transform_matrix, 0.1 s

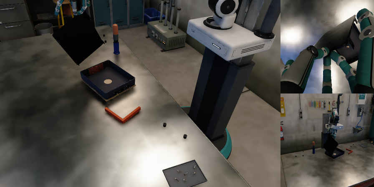R 703 -333 398, 4 -26 -96, -29 92 -26, 5, tips 0 -6 145, 89 -29 145, 8 10 145, -8 10 145, -89 -29 145. Base. Camera 869 767 773, -34 -68 -65, -91 42 2
matrix: -0.956 -0.291 0.042 0.703 -0.292 0.920 -0.261 -0.333 0.037 -0.262 -0.964 0.398; gripper: 0.005; thumb: 0.000 -0.006 0.145; index: 0.089 -0.029 0.145; middle: 0.008 0.010 0.145; ring: -0.008 0.010 0.145; little: -0.089 -0.029 0.145
base: 0.000 0.000 0.000

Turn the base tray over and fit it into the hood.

matrix: -0.956 -0.291 0.043 0.702 -0.292 0.919 -0.265 -0.333 0.038 -0.265 -0.963 0.399; gripper: 0.006; thumb: -0.001 0.017 0.127; middle: 0.005 -0.006 0.136; ring: -0.006 -0.004 0.138
